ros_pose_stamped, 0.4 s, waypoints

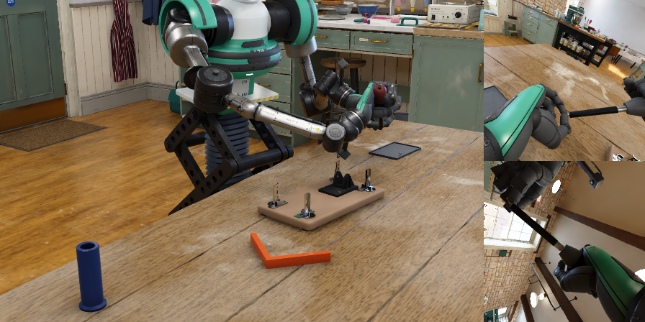R 634 50 235, 66 74 13, -63 46 62, 0, tips 35 63 103, 20 37 70, 5 35 69, -9 31 66, -21 29 64. L 522 100 124, 72 -41 -56, -49 -87 1, 0, tips 18 -42 106, 19 -54 108, 6 -45 64, -10 -42 58, -21 -41 52. Base. Camera 1612 -1290 594, -73 60 -31, 64 77 -1
right_pose: {position: {x: 0.6341, y: 0.0502, z: 0.2353}, orientation: {x: -0.052, y: 0.657, z: 0.517, w: 0.545}}
right_gripper: {position: 0.0000}
right_thumb: {thumb_x: 0.0355, thumb_y: 0.0632, thumb_z: 0.1027}
right_index: {index_x: 0.0199, index_y: 0.0365, index_z: 0.0695}
right_middle: {middle_x: 0.0055, middle_y: 0.0351, middle_z: 0.0695}
right_ring: {ring_x: -0.0090, ring_y: 0.0306, ring_z: 0.0660}
right_little: {little_x: -0.0212, little_y: 0.0290, little_z: 0.0643}
left_pose: {position: {x: 0.5219, y: 0.1004, z: 0.1242}, orientation: {x: 0.854, y: -0.222, z: 0.455, w: 0.124}}
left_gripper: {position: 0.0000}
left_thumb: {thumb_x: 0.0181, thumb_y: -0.0415, thumb_z: 0.1060}
left_index: {index_x: 0.0195, index_y: -0.0538, index_z: 0.1079}
left_middle: {middle_x: 0.0064, middle_y: -0.0446, middle_z: 0.0643}
left_ring: {ring_x: -0.0097, ring_y: -0.0421, ring_z: 0.0578}
left_little: {little_x: -0.0214, little_y: -0.0408, little_z: 0.0520}
base: {forward: 0.0000, left: 0.0000, turn_left: 0.000}

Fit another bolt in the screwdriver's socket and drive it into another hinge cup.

right_pose: {position: {x: 0.6340, y: 0.0502, z: 0.2358}, orientation: {x: -0.053, y: 0.659, z: 0.516, w: 0.544}}
right_thumb: {thumb_x: 0.0346, thumb_y: 0.0650, thumb_z: 0.1017}
right_index: {index_x: 0.0200, index_y: 0.0445, index_z: 0.0565}
right_middle: {middle_x: 0.0052, middle_y: 0.0432, middle_z: 0.0566}
right_ring: {ring_x: -0.0100, ring_y: 0.0399, ring_z: 0.0507}
right_little: {little_x: -0.0219, little_y: 0.0393, little_z: 0.0481}
left_pose: {position: {x: 0.5227, y: 0.0989, z: 0.1259}, orientation: {x: 0.839, y: -0.271, z: 0.459, w: 0.110}}
left_gripper: {position: 0.0001}
left_thumb: {thumb_x: 0.0188, thumb_y: -0.0452, thumb_z: 0.1040}
left_index: {index_x: 0.0199, index_y: -0.0508, index_z: 0.1061}
left_middle: {middle_x: 0.0064, middle_y: -0.0446, middle_z: 0.0648}
left_ring: {ring_x: -0.0098, ring_y: -0.0419, ring_z: 0.0579}
left_little: {little_x: -0.0212, little_y: -0.0408, little_z: 0.0519}
base: {forward: 0.0000, left: -0.0001, turn_left: 0.001}
